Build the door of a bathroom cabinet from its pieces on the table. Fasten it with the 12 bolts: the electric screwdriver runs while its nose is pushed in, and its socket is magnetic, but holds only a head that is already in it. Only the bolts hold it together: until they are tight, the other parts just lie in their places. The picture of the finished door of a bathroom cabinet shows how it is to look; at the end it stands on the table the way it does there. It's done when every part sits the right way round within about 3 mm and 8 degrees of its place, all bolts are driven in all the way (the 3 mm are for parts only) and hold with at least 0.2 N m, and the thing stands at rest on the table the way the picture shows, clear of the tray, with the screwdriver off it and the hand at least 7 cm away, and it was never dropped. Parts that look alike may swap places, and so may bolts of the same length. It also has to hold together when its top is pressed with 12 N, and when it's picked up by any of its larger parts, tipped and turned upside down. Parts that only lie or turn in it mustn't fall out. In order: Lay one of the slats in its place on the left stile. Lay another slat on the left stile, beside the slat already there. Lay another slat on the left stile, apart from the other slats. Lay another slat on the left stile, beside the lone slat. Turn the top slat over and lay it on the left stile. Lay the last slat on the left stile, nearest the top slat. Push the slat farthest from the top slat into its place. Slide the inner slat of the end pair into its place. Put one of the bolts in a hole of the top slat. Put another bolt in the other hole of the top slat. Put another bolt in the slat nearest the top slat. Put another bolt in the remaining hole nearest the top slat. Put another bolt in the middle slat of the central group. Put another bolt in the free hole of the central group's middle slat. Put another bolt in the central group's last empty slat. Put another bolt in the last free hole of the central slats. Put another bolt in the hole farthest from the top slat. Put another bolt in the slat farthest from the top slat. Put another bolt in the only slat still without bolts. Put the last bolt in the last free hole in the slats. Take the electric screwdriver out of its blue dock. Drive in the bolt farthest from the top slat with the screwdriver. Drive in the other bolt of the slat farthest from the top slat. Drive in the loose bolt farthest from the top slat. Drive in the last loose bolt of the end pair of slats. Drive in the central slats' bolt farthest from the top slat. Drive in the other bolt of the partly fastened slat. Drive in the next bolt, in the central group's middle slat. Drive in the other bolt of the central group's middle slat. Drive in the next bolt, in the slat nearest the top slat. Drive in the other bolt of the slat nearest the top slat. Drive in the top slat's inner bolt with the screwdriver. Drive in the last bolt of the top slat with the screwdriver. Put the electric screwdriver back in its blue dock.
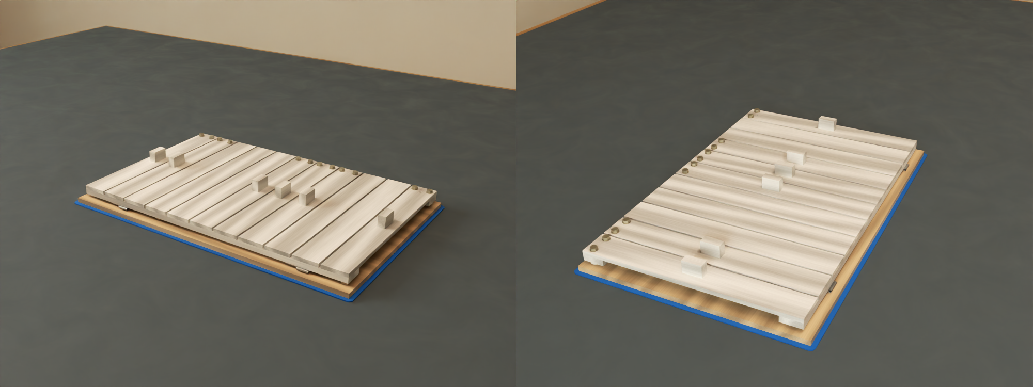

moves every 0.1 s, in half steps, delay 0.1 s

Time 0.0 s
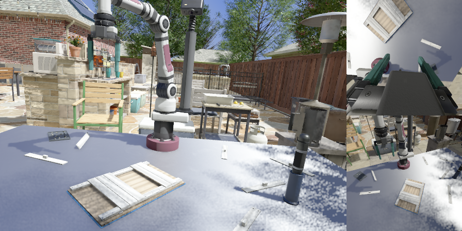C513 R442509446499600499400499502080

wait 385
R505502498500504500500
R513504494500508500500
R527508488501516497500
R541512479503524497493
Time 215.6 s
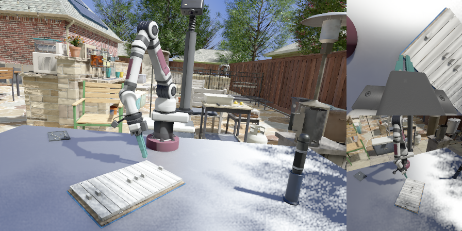C513 R484592455533594499495500400006

hold
R500502500
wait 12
R500502500
R498504501
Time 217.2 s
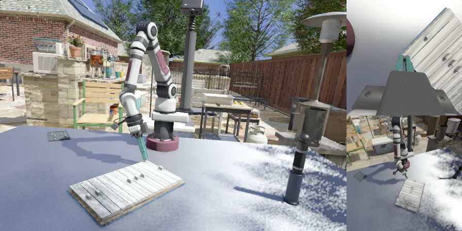C513 R484593455534594498494500400006

R497506499
R499508498
hold
hold
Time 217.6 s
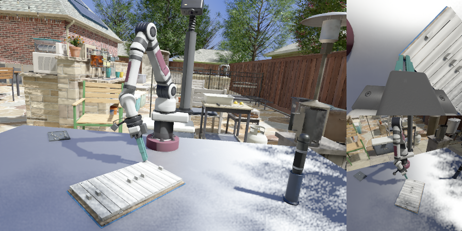C513 R484595455534594498494500400006

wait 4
R500502500
R500502500500500500514
R500502500500500500505
R500500500
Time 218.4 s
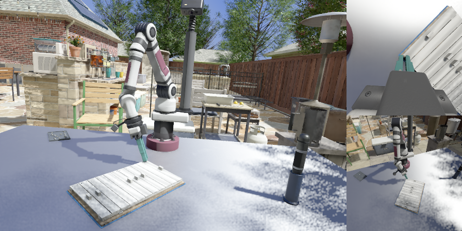C513 R484595455534594498494500400006

hold
hold
hold
hold
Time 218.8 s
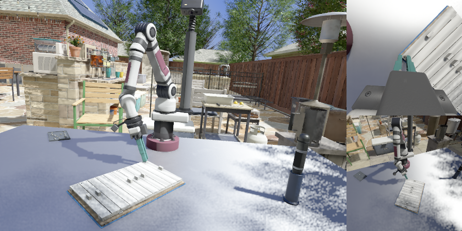C513 R484595455534594498494500400011

hold
hold
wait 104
R500498500
R500496500
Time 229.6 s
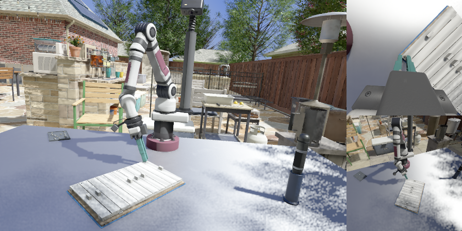C513 R484595455534594498494500400011

R498490501
R494482505501500502500
R479474512505504506500
R462470522509508509500
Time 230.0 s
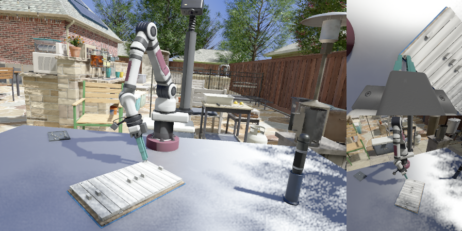C513 R483593455533594498494500400011

R437470535512514517500
R418472548516518521500
R405476556520520526500
R398478561521522528500
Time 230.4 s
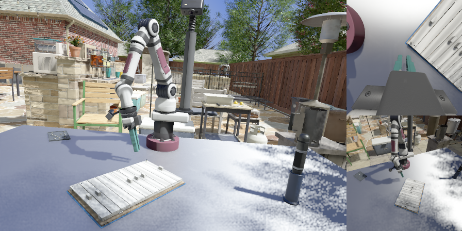C513 R472587461524597502485506401011

R396480560522522530500
R396482560525522531500
R396486560525522531500
R396490562523522531500
